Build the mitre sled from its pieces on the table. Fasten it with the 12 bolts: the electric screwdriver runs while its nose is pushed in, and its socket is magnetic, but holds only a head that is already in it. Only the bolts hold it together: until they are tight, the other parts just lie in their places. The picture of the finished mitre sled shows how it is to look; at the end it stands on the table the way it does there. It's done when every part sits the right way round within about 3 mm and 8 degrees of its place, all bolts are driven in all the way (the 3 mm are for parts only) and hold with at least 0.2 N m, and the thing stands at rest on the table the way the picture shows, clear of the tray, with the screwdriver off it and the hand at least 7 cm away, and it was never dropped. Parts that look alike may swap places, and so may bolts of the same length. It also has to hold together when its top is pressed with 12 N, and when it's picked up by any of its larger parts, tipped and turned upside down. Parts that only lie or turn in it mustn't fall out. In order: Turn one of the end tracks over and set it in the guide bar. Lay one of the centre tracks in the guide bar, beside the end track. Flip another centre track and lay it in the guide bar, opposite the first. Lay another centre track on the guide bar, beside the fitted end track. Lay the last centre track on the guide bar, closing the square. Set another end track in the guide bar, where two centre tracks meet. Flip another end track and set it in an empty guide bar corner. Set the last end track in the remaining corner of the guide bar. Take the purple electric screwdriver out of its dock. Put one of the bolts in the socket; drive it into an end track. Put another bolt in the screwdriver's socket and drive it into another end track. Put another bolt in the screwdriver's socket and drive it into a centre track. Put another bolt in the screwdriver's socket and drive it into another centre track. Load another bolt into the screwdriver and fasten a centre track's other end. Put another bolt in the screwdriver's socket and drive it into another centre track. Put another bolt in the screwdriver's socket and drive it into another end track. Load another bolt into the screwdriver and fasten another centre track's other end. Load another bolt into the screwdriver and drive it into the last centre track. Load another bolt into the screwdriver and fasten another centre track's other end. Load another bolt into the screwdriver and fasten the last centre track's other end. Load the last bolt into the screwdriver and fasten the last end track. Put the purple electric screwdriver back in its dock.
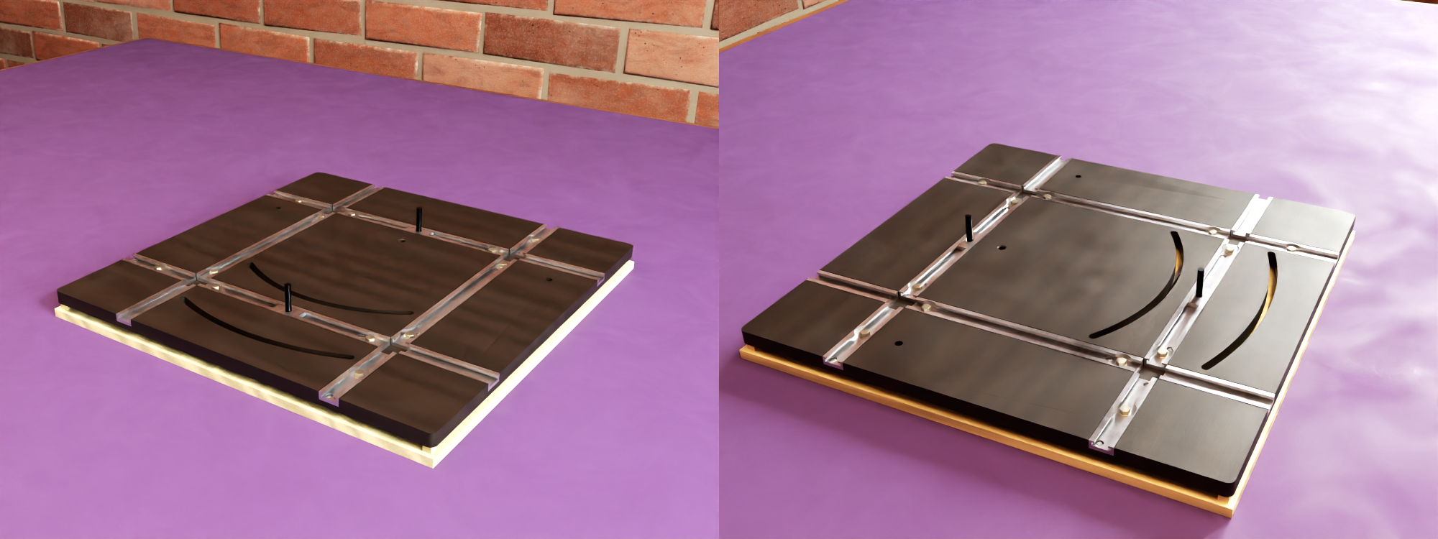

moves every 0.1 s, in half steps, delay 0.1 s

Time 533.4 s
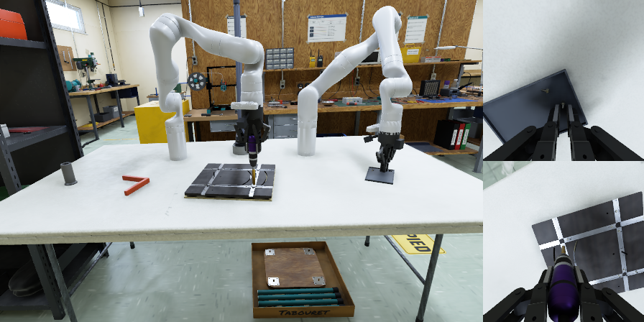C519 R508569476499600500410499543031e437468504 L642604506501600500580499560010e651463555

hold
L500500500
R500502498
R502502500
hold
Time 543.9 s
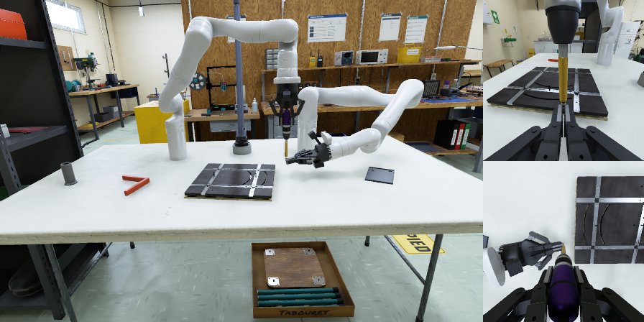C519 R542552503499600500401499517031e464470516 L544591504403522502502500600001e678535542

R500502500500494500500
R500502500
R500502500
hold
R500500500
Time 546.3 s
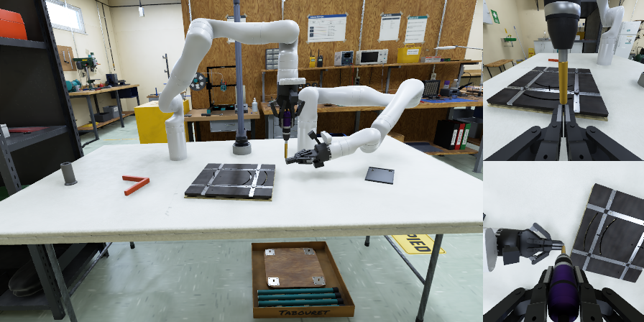C519 R542553503498600500401498485031e464472514 L544590504403523502502500600001e678534542

R500508500500496498500
hold
R500502502
R500498500
R502496500500492500500
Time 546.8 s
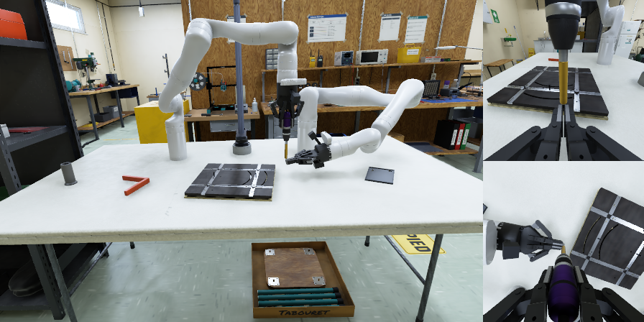C519 R541554504499600499402499479031e463472514 L544591503403523502502500600001e678534542

R502498500500476500500
R502502500500474498500
R500508500500486498500
R500508500
hold
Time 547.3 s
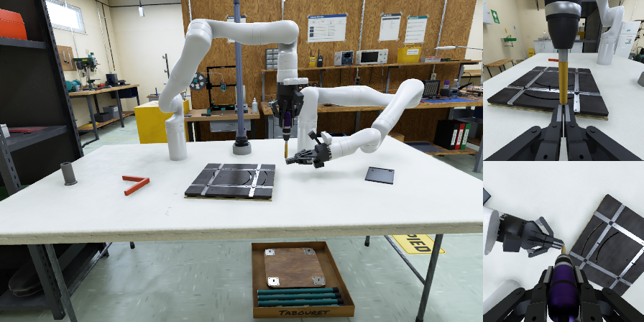C519 R542554503499600500406499465031e463473513 L544591503403523502502500600001e678534542

hold
R500502502
R502500500
hold
hold
hold
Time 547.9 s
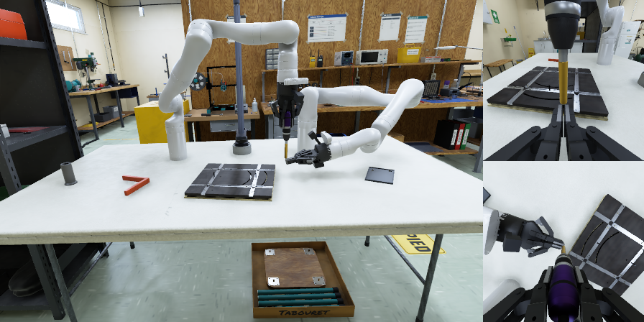C519 R542553503499600500406499465031e464473513 L544591504403523502502499600001e678534542

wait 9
R500502502
R500500502
R500498500500506498500
R500498500500518498500
R500498500500530500500
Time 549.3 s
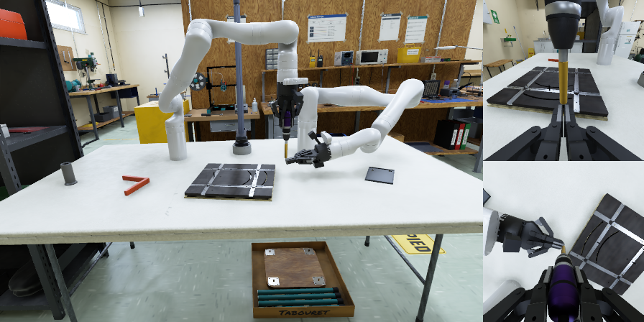C519 R541553504499600500405499468031e463472513 L544591504403522502502500600001e678534542

R500500500500534500500e500498502
R500500500500536500500
R500500500500536498500
R500500500500534498500
R500498500500534500500
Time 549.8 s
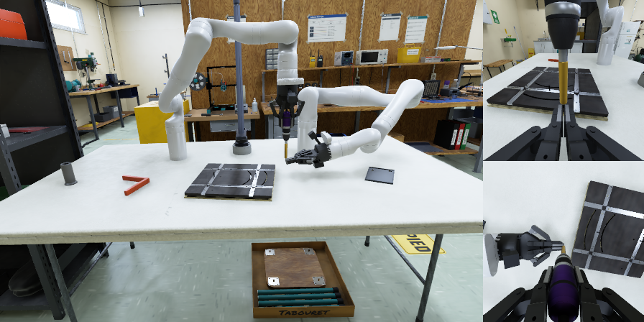C519 R541553503499600500400499500031e464471514 L544591504403522502502500600001e678535542

R500500500500530500500
R500504500
R500504500
R500504500500500500500
R500502500
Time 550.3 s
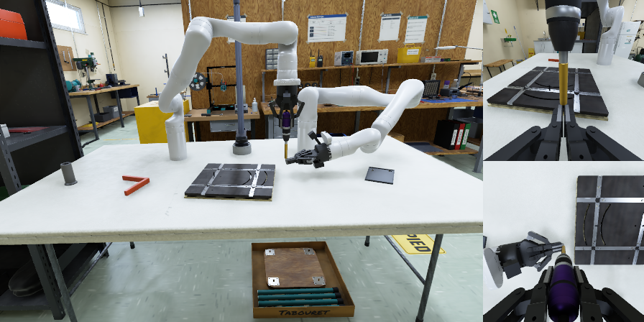C519 R541554503499600499401499516031e464470515 L544591503403522502502500600001e678535542

R500496500
R500494500500506500500
R500494500500522500500
R500498500500528500500
R500502500
R500504500500504500500
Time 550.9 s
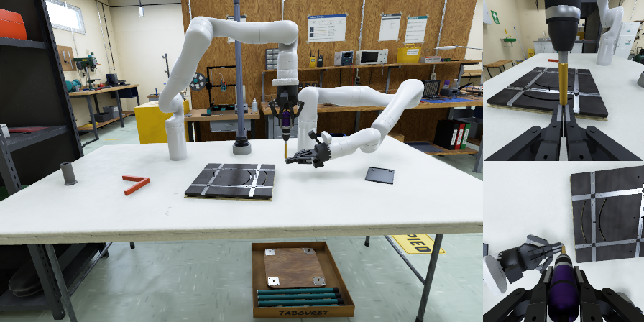C519 R541554503499600500404499529031e464470516 L544590504403522502502500600001e678535542

hold
hold
R500496502
R500494502500506500500
R500494500500522500500
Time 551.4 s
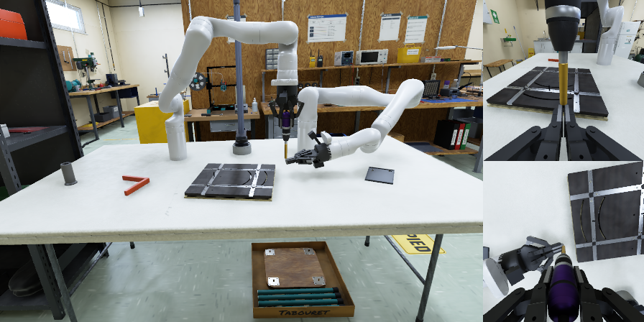C519 R541554503499600500405499531031e464470516 L544590504403522502502499600001e678534542

R500498500500528500500
R500502500500518500500
R500504500
R500504500
R500502500
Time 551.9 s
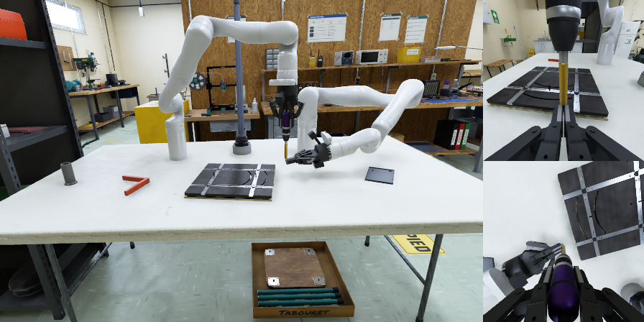C519 R541554503499600500410499544031e464469517 L544591503403522502502499600001e678535542

R500496500
R500494500500506500500
R500494500500520500500
R500498500500528500500
R500502500500518500500
R500504500
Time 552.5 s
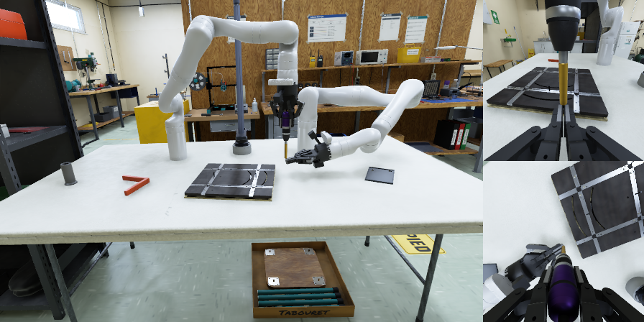C519 R541554503499600500415499552031e465468518 L544590504403522502502500600001e678535542

R498504500
hold
R500500500
R500498500
hold
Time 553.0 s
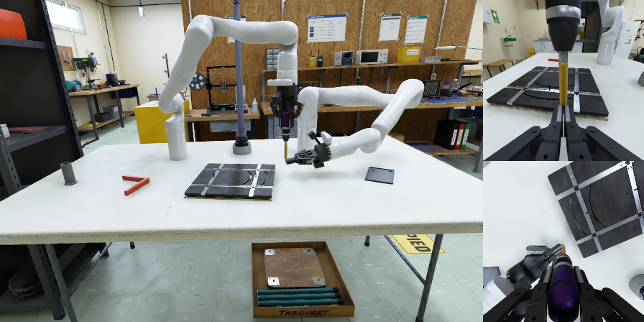C519 R541554503499600500417499556031e464468518 L544591504403523502502499600001e678534542

hold
hold
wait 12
L500500500500500500514
L500500500500500500505
hold
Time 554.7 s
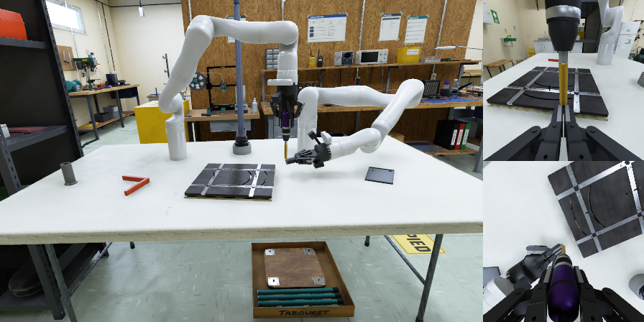C519 R541554503499600500417499556031e464468518 L544591504403522502502500600001e678534542

hold
R500490500 L506500500
R500482500 L516498501
R494478502 L526494500
R485486507 L528488500
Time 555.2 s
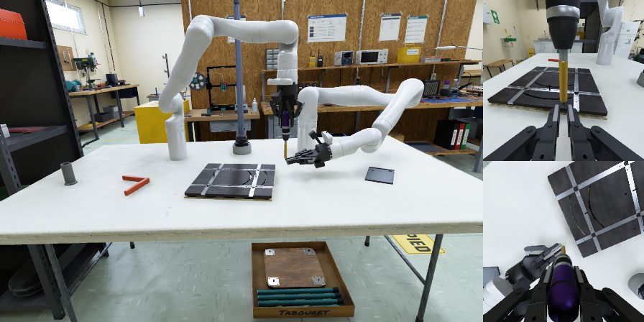C519 R541553503499600500417499556031e464468519 L545590504403522502502500600011e678534543

R465498513e463478495 L542486499500500498500
R445508518 L564490499500500494500
R430512524 L588496499499500484500e501420540
R416516531 L600502502498502470500
R408520532 L608504499499502458500
